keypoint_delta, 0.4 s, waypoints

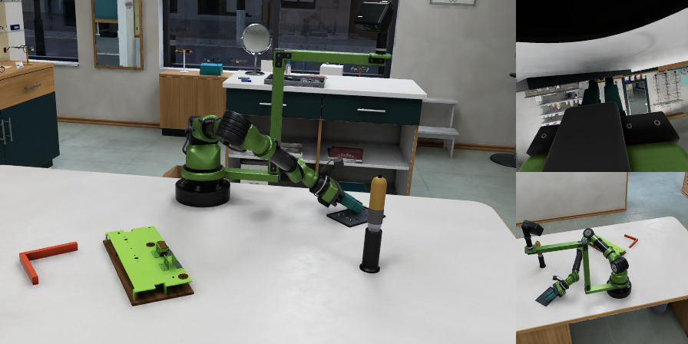R 320 591 1532, 87 50 3, -3 0 100, 13. Camera 612, 1 31 95, 100 -4 0

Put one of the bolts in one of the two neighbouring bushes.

R500501500499500513500500488
